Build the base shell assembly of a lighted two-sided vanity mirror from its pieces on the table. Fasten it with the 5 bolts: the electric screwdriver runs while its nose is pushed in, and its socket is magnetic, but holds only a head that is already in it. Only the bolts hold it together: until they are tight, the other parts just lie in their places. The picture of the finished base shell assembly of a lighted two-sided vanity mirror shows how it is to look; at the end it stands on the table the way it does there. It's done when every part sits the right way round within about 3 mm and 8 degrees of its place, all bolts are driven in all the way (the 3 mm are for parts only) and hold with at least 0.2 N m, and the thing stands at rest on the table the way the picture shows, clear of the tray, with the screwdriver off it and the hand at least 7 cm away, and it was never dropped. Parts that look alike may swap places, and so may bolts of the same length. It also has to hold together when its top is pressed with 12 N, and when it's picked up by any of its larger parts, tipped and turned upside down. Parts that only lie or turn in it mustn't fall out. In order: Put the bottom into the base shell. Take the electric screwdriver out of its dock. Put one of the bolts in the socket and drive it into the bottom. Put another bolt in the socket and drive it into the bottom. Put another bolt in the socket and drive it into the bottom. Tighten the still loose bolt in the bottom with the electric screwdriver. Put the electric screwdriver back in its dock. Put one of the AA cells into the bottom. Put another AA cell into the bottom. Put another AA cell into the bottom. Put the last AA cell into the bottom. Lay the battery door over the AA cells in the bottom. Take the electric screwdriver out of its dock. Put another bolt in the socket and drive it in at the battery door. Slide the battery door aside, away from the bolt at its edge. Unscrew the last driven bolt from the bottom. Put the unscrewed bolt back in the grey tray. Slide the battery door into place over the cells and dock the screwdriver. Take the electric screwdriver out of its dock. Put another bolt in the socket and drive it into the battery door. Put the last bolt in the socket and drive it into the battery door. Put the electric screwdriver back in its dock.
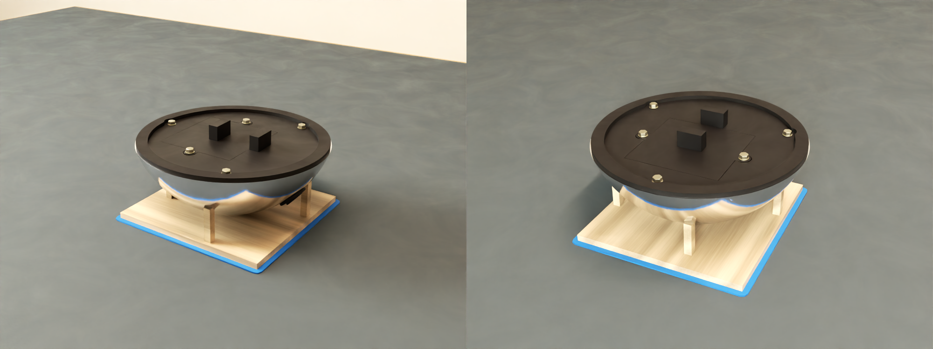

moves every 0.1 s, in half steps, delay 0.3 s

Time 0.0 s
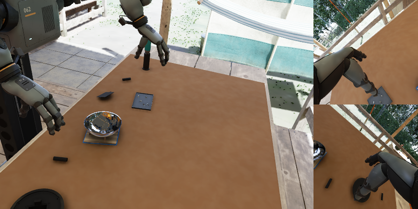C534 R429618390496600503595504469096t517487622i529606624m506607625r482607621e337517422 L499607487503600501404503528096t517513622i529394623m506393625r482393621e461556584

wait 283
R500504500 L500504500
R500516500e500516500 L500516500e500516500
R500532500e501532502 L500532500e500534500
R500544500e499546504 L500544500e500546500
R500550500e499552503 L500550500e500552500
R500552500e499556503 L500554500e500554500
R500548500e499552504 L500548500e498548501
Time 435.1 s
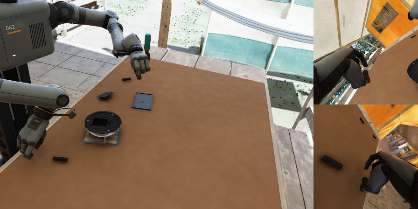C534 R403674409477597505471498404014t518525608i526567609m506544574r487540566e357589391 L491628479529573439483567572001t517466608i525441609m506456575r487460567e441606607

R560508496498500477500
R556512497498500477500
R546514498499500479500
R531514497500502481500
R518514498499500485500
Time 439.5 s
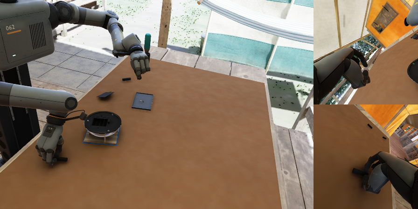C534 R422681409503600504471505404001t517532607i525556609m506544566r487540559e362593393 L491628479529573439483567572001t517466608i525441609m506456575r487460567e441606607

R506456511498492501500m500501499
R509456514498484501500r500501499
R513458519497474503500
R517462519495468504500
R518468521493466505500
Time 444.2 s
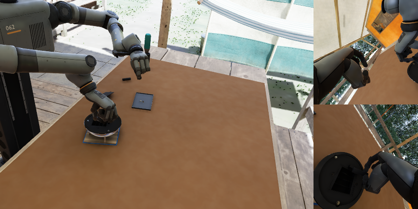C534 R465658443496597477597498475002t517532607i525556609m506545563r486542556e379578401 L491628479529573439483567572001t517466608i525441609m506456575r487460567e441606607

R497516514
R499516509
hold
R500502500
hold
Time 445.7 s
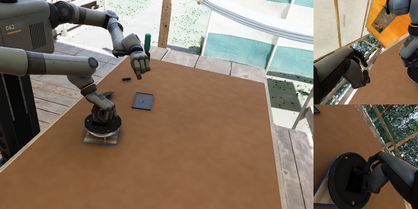C534 R464663447496597476596497472002t517532607i525556609m506545563r486542556e384581404 L491628479529573439483567572001t517466608i525441609m506456575r487460567e441606607

hold
hold
hold
hold
hold
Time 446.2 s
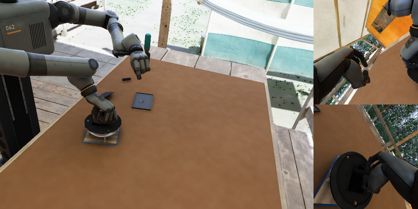C534 R464665448496597476596497471001t517532607i525556609m506545563r486542556e384582405 L491628479529573439483567572001t517466608i525441609m506456575r487460567e441606607

hold
hold
R499500503
hold
R499500504
hold
R498502507
hold
R500500500
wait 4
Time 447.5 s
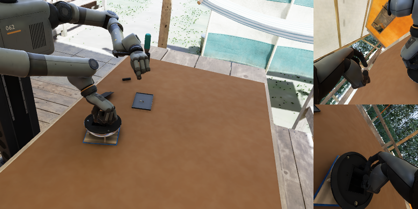C534 R464665448496597476596497471001t517533607i525556609m506545563r486542556e384582405 L491628479529573439483567572001t517466608i525441609m506456575r487460567e441606607

hold
Ri499494497
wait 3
R499500503t501502499i500497498
Rt500501500i500499500
Rt500499500i500501500
Rt500498500i500502500
Rt500497500i500502500
Rt500497500i500503500
Rt500495500i501509500m500499503r500499503
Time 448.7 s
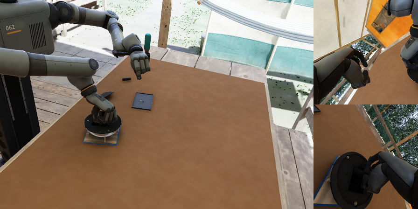C534 R464665448496597476596497471002t517532608i525556609m506545563r486542556e384582405 L491628479529573439483567572001t517466608i525441609m506456575r487460567e441606607

Rt500497500i501509500m500500506r500498506
Rt500499500i501508499m500500506r500498508
Ri500505499m500500506
R499496498m500500505r500500504
R499490492i500501500m500499505
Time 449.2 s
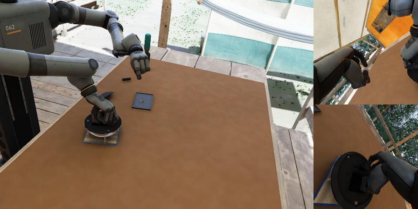C534 R464665448496597476596497471011t517527608i526566609m506544567r487541560e384582405 L491628479529573439483567572001t517466608i525441609m506456575r487460567e441606607

R498484488i500497501r500500502
R498482488i500496501
R499486490
R500492494
hold
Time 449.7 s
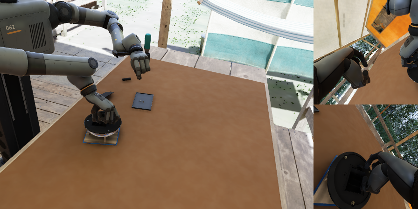C534 R463663447496597476596497471012t517527608i526568609m506543575r487540566e383580404 L491628479529573439482567572001t517466608i525441609m506456575r487460567e441606607

hold
Rt500503500i500495500
hold
Rt500503500i499495500
Rt500502500i499495500
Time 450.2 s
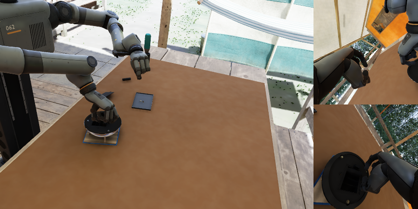C534 R463661445496597476596497471009t517528608i526564609m506543575r487540567e382580403 L491628479529573439482567572001t517466608i525441609m506456575r487460567e441606607

Rt500502500i499495500
Rt500502500i499495500
Rt500503500i500495500
Rt500504500i500495500
Rt500504500i500496500
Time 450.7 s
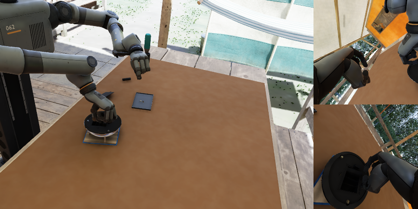C534 R463661445496597475596497471001t517532608i525556609m506543575r487540567e382580403 L491628479529573439483567572001t517466608i525441609m506456575r487460567e441606607

Rt500505500
R498502501t500505500
R499506503t500505500
R500508506t500502499i500499499
R500508506t501504498i500495497m500500499r500500499
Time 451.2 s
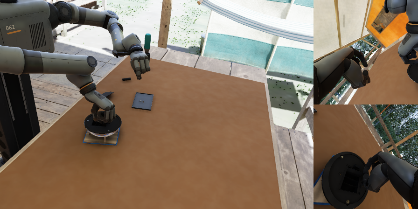C534 R463661445496597476596497471000t517537608i524551609m506543575r487540567e382580403 L491628479529573439483567572001t517466608i525441609m506456575r487460567e441606607

R499506504t502511493i499489492m500500497r500500497
R499504504t503517489i499483487
R499504504t504519488i499483486m500500497r500500497
R499504504m500500497r500500497
R499504503t504511494i499490493m500500497r500500497
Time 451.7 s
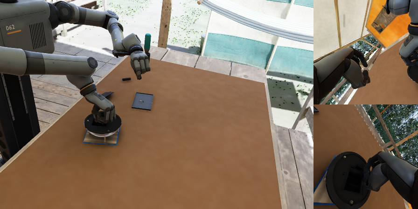C534 R463663447496597475596497471000t517541607i524549608m506544573r487540565e383581404 L491628479529573439483567572001t517466608i525441609m506456575r487460567e441606607

R501504502t504508496i499493495m500500497r500500497
Rt505509496i499492495m500500497r500501498
Rt505512495i499490493
Rt505512494m500501498r500501499
Rt505509495i500491494
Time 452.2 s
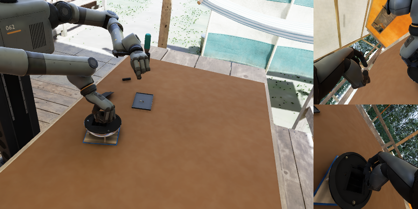C534 R463664448496597475596497471000t514543605i524548607m506544568r487540560e384581404 L491628479529573439483567572001t517466608i525441609m506456575r487460567e441606607

R499502498t504507496i499493495
R498502494t505508496i500492495m500500501
R499500490t505511495i499490493
R498500488t505512494
R498500488t505510495i500491494
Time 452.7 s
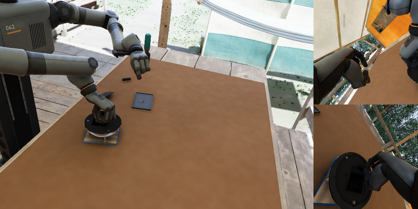C534 R463664448496597476596497471000t514543605i524548607m506545566r487542559e384581405 L491628479529573439483567572001t517466608i525441609m506456575r487460567e441606607

R498500488t504507496i499493495
R500496487t504507497i499494496r500500501
R500484489t504502499i500499498m500499502r500500502
R501472491t503499501i500502500m500500505r500499505
R500466494t503491501i501510501m500500507r500499507
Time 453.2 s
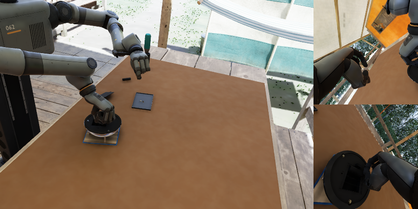C534 R463663445496597476596497471000t514543606i524548607m506544567r487542559e382580403 L491628479529573438483567572001t517466608i525441609m506456575r487460567e441606607

R498470494t502486502i502515501m500500506
R499482496t501485501i501515501
hold
hold
hold
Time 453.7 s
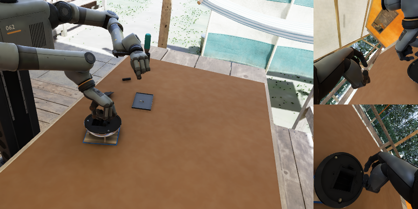C534 R463656443496597475596497471007t517530608i525563609m506544575r487540567e379576402 L491628479529573438483567572001t517466608i525441609m506456575r487460567e441606607

hold
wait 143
R501504502t500503500i500498500
R501512504t501506498i500495498m500500499r500500499
R501518504t501511496i499490495m500500497r500500497
R501518502t502516493i499485492
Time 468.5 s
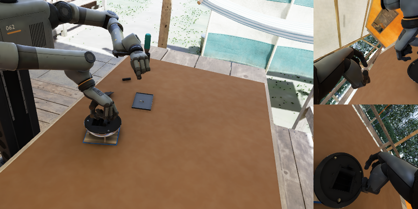C534 R463656443496597475596497471013t517525608i526567609m506544575r487540567e379576402 L491628479529573439483567572001t517466608i525441609m506456575r487460567e441606607

R499518504t501513495i499488494m500500497r500500497
R499518504t501512496i499490496m500500497r500500497
R501514504t501509497i499492497m500500497r500500497
Rt502511496i499489496m500500497r500500497
Rt502512494i499487494m500500497r500500497
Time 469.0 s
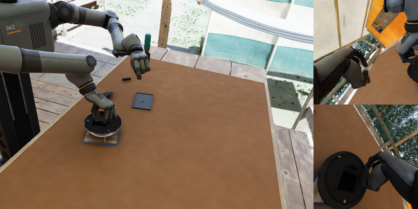C534 R463661444496597476596497471000t519541602i525553603m506544572r487541563e381579403 L491628479529573439483567572001t517466608i525441609m506456575r487460567e441606607

Rt502514493i499486492m500500497
Rt503515492i499485491m500500497r500501497
Rt503516492m500500497
Rt504516491i499485490
Rt504516490i499484489m500501498r500501499
